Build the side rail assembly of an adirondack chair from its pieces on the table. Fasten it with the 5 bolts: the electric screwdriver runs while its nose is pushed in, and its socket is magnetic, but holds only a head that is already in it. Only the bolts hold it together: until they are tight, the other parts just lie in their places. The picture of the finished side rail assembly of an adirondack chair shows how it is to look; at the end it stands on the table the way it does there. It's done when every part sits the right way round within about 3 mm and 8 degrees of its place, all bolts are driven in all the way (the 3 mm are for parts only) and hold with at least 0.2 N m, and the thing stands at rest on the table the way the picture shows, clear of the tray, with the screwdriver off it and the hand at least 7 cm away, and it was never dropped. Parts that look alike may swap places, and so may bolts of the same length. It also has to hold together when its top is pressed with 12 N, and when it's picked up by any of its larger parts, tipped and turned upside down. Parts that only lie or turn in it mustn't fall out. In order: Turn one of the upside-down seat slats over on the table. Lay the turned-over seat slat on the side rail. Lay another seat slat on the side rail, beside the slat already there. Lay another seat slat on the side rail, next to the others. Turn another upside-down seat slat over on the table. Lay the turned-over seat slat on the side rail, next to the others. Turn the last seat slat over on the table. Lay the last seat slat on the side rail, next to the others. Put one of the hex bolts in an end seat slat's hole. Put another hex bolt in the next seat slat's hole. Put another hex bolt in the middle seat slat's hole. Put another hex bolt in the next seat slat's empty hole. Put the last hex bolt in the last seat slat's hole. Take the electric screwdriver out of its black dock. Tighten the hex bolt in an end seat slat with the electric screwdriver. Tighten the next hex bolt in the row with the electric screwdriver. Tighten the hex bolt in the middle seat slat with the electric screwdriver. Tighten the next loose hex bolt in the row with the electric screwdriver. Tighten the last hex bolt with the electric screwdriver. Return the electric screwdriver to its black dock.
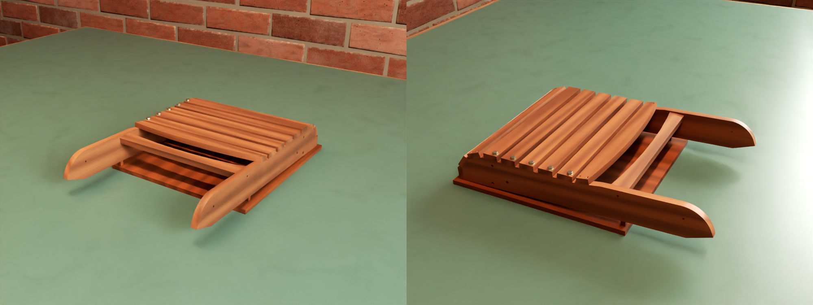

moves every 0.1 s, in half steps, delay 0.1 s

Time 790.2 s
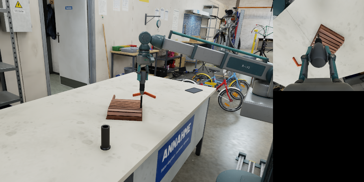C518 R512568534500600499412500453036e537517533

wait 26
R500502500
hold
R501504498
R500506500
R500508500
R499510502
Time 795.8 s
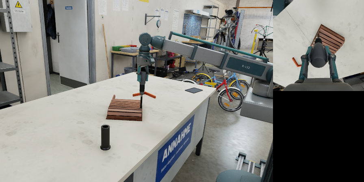C518 R512570534500600499412499453036e537519533

hold
hold
R500508500
hold
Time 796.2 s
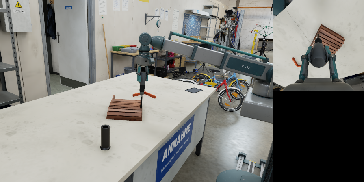C518 R512570534500600499412499453036e537519534

hold
hold
hold
R500508500
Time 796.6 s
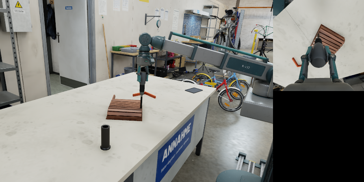C518 R512570534500600499412499453036e537519533

hold
hold
R498508499
hold
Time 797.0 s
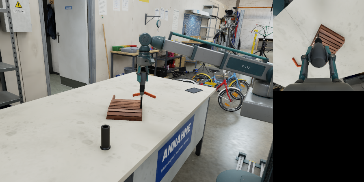C518 R512570534500600499412499453036e537519533

hold
R499508502
hold
hold
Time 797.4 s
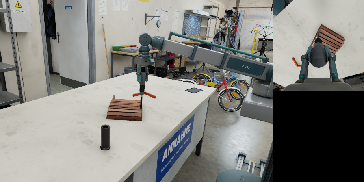C518 R512570534500600499412500453036e537519533

R500508500
hold
hold
hold
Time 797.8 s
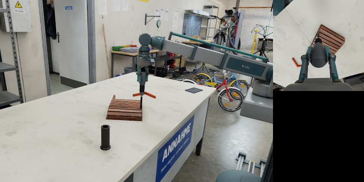C518 R512571534500600499412500453036e537519533

hold
hold
hold
R500508500
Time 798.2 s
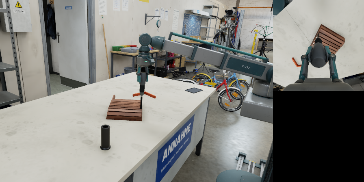C518 R512571534500600499412500452036e537519533

hold
hold
R499504502
R499500502
R499496502
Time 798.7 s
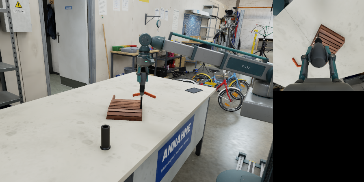C518 R512570534500600499412500453036e537519533

R500496500
R500498500
hold
hold
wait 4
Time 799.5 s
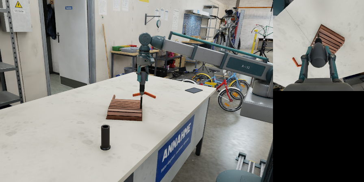C518 R512570534500600499412500453036e537519533

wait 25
R498500499501500498500
R498500496504500498500
R496500488508500499500
R495500479514500498500
R492502470518500495500
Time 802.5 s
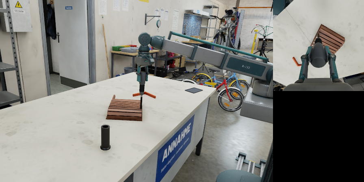C518 R512570532501600502412502452036e536519530

R488502462522500493500
R487504456527500492500
R487506452530500492500
R487508452530500492500
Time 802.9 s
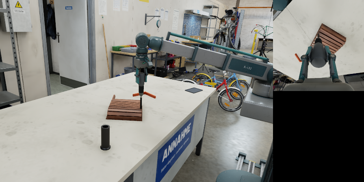C518 R510570525505598517412513453036e531520517

R486510454529500494500
R487512456527502492500
R489512460525500493500
R490512466522500493500
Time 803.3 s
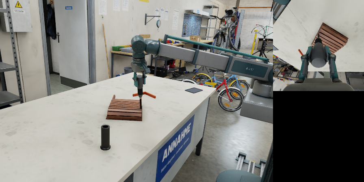C518 R507572517510594532413524457036e526524503

R494508474515500496500
R497506483511500498500
R499500492
R500494497
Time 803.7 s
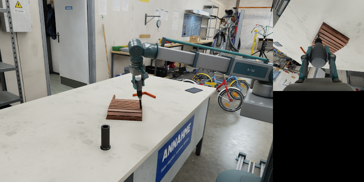C518 R507574514512591539414529459036e525526497

R500490500
R500488500
hold
hold
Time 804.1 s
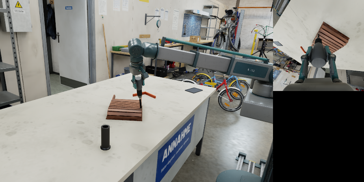C518 R507572514512591540414529459036e525525496

hold
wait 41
R500488500
R500466497
R494438488497498500500
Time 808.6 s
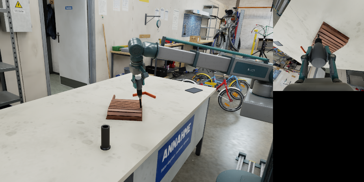C518 R506571514512591540414529459036e524524496

R483412466493494500500
R469402439488490499500
R455408415483484500500
R444424395480480501500
